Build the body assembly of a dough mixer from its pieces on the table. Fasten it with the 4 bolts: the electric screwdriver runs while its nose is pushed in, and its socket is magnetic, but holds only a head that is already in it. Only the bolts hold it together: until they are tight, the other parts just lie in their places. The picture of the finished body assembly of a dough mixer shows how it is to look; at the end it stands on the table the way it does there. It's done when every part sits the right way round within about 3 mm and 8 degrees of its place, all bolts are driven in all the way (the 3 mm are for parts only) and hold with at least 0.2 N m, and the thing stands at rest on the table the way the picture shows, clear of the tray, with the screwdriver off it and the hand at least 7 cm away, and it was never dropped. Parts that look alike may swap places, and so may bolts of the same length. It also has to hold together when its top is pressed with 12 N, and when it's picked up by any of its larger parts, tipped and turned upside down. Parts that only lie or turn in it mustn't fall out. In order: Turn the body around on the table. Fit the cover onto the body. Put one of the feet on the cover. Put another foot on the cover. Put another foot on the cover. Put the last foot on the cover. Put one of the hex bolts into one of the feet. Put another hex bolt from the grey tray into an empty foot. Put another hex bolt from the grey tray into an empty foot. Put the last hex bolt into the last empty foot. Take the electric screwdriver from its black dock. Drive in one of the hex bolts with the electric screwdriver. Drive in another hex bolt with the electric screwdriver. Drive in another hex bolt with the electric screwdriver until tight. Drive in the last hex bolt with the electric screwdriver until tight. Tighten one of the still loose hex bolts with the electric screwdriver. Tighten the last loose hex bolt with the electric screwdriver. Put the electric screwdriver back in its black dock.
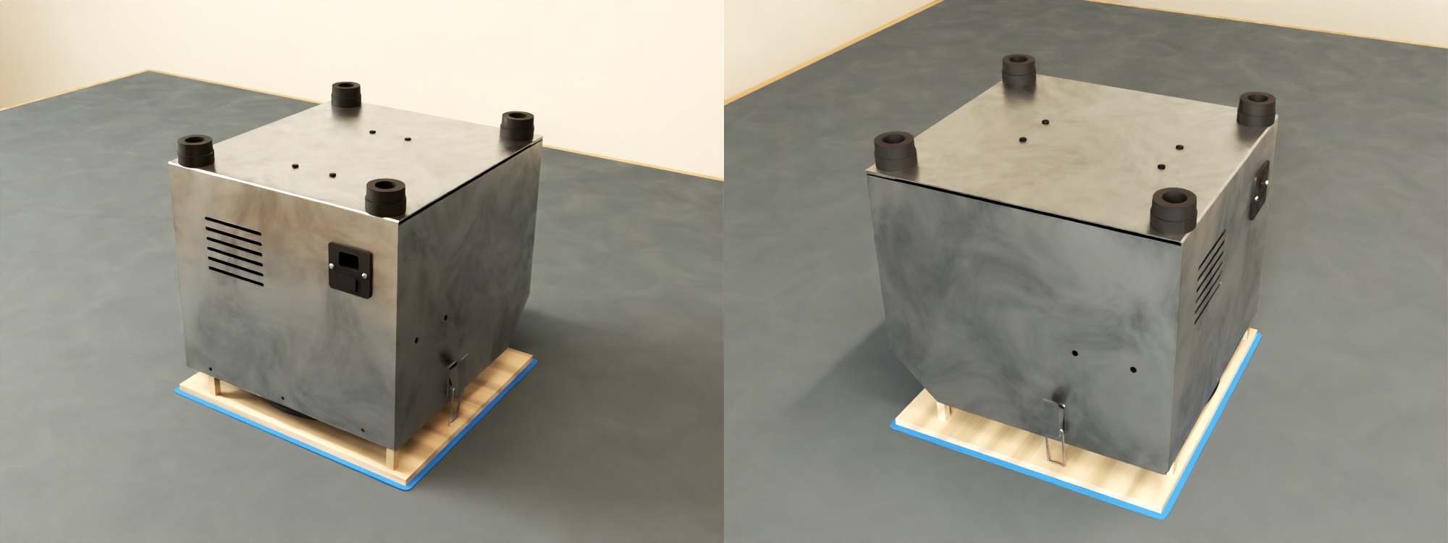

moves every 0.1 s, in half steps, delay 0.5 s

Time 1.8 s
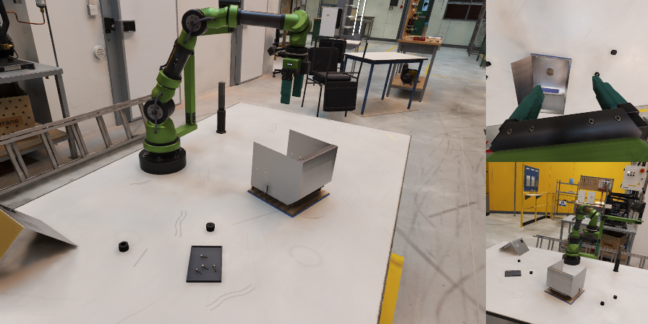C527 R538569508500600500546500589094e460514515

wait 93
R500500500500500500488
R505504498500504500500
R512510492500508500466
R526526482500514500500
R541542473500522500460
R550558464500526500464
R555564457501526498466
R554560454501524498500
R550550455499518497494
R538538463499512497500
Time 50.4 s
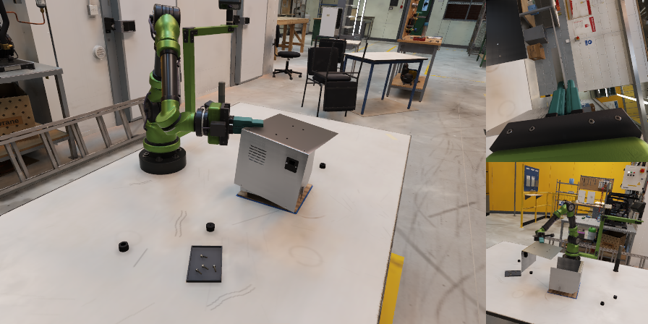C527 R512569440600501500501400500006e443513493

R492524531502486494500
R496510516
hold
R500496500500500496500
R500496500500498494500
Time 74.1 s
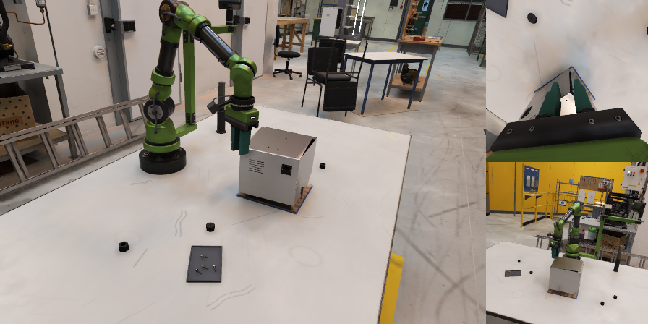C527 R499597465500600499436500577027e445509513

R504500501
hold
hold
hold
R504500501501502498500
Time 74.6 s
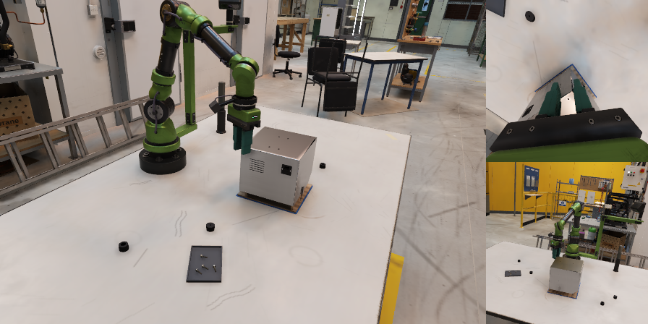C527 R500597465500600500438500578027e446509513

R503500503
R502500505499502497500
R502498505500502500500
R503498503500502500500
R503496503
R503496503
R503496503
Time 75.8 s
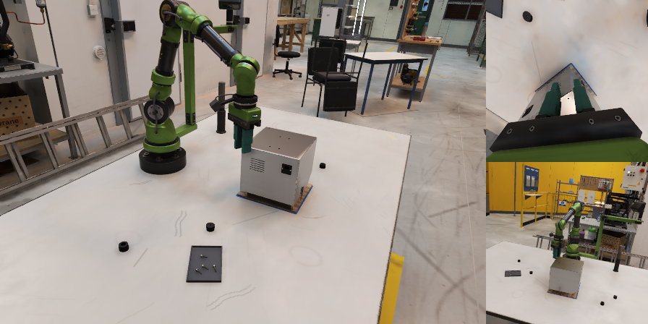C527 R500597467500600500440500580027e445509513

hold
hold
hold
hold
R506498502
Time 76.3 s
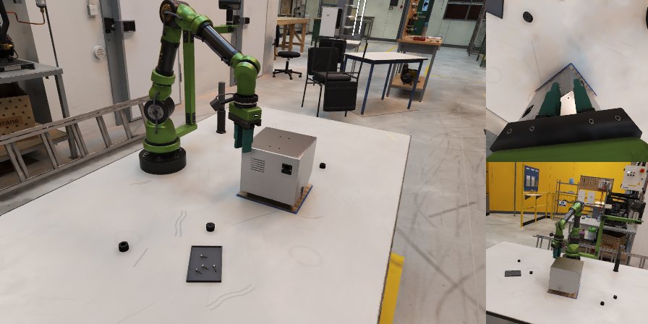C527 R500596467499600500440500580027e446509513

R504498500
R501498498
R495496496
R491490495
R489476496
R493466497
R494464500
R497472501
R500486500
R500496500
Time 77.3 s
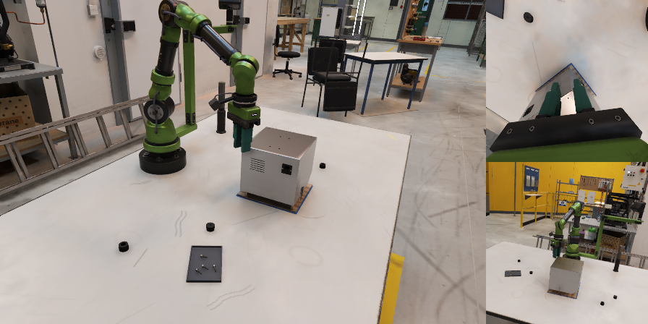C527 R500596466500600500440500580027e445509513

hold
hold
hold
hold
hold
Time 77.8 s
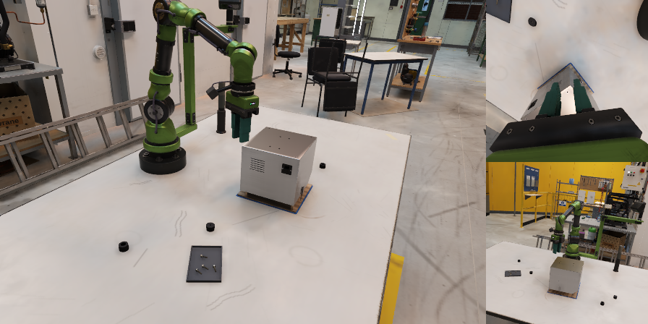C527 R498588466500600500440500580027e441508513

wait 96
R500500500500500500504
R496502494
R489504483500498500500
R477512465497496501500
R463526447497494503500
R451538434494492504500
R440546428493488506500
R436546428490486509500
R432544427490484509503
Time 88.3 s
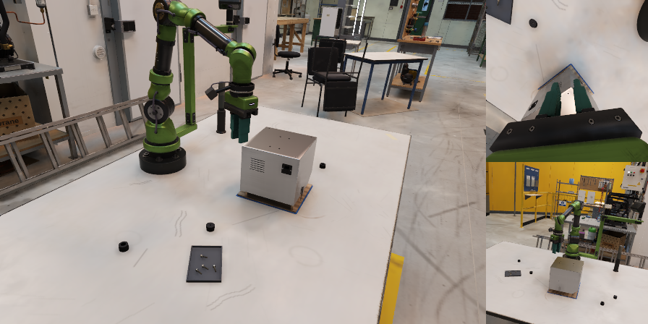C527 R497589463500600500439500579031e441508513

R429540428489480511500
R425538428489476511504
R424536430489474511500e528514477
R422536429491472512500e542520475
R423532432493470512500e544524470
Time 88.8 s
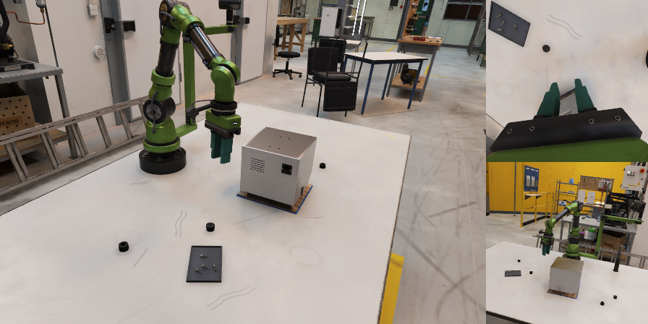C527 R484598447495600494432501574031e446510509

R421528433496466511500e539526461
R422526436502464507500e528528449
R421528437507462503504
R424532441513458499500
R427536446519456495500
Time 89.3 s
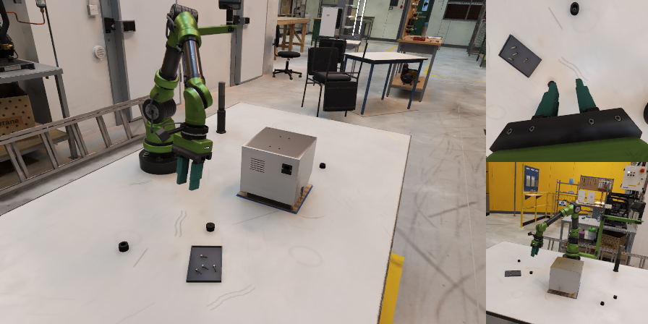C527 R461610426487598484416498555035e456515500

R436538456521458491500
R449538465520462488497
R467532479517472489500
R485522490511482494500
R495512496
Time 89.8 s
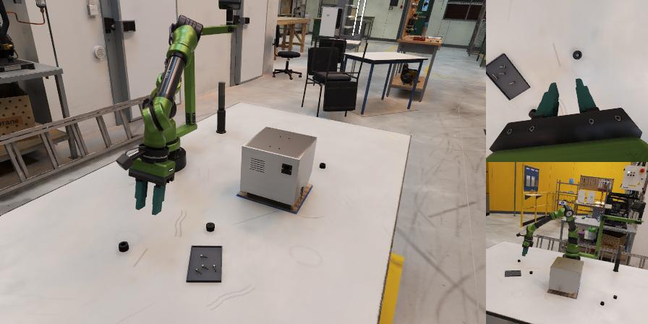C527 R440618410490599486403493522037e455522481

R499504497501498498500
hold
hold
hold
hold
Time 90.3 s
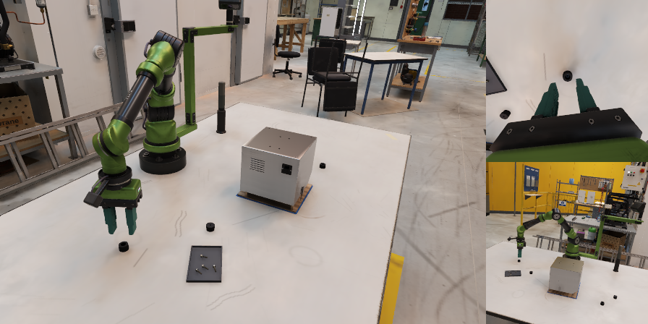C527 R430626403500600500400500496036e448529468

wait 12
R499508502
R499516504500500500503
R498528506
R498538506500500500495
R500540504
R501534503500500500494
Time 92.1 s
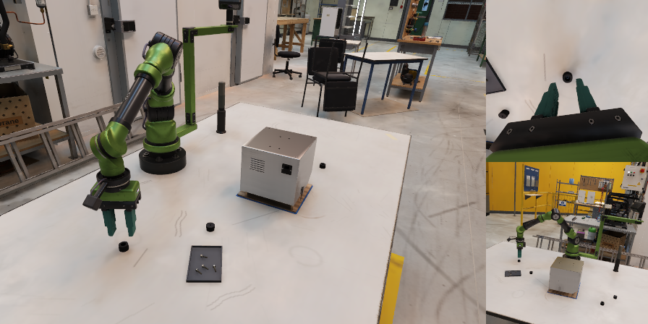C527 R430627403500600500400500496036e447529468

R500524500
R498516499
hold
hold
R500500500500500500494
